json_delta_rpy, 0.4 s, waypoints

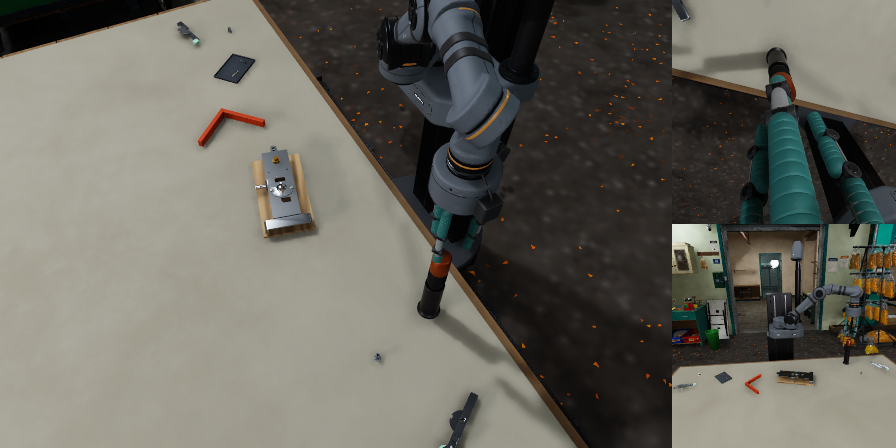R 349 495 252, 0 0 -100, 87 -50 0, 54. Base. Camera 743 882 1025, -25 -53 -81, -90 45 -2

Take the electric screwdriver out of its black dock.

{"arm": {"position": {"x": 2.1, "y": 0.3, "z": -82.6}, "rotation": {"roll": 0.2, "pitch": 0.1, "yaw": 0.1}}, "base": {"forward": 0.0, "left": 0.2, "turn_left": 0.0}}
